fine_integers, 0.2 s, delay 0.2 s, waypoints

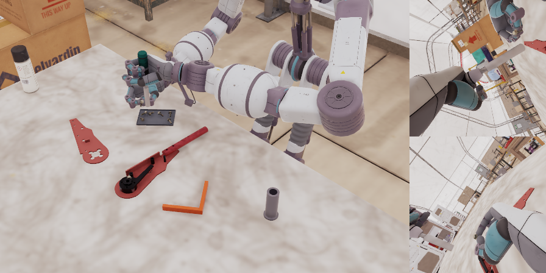R 560 -229 933, 65 76 -2, 75 -65 -6, 0, tips 20 49 133, 28 67 136, 9 54 88. L 656 -177 1132, 92 -39 1, 39 92 -9, 0, tips 47 -77 128, 30 -51 80, 8 -50 80. Base. Camera 1337 900 1970, -52 -54 -66, -70 71 -3
56017,-22937,93317,-17375,-7290,-16535,0,2003,4923,13320,2795,6657,13556,893,5438,8831,65616,-17684,113169,2428,15577,-3864,0,4743,-7729,12787,3007,-5108,7978,762,-4990,7978,0,0,0

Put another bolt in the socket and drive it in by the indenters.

53477,-24400,91325,-19234,-10272,-14317,0,2263,5340,13113,2851,6296,13344,894,5439,8844,64843,-9518,109805,1061,15677,-2576,0,4614,-7953,12570,3120,-5917,7386,719,-5077,7905,3,36,-1
